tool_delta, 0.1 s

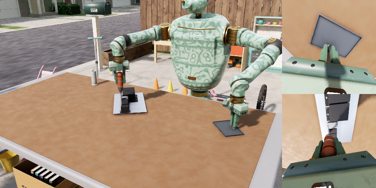R -136 497 1447, 0 100 -2, 98 0 21, 35. L 446 631 1151, 0 100 0, -36 0 93, 11. Base. Camera 662, -1 37 93, 100 3 0

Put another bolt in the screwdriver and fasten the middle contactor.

R500499491500500500465 L509499510500499500500 B500500500
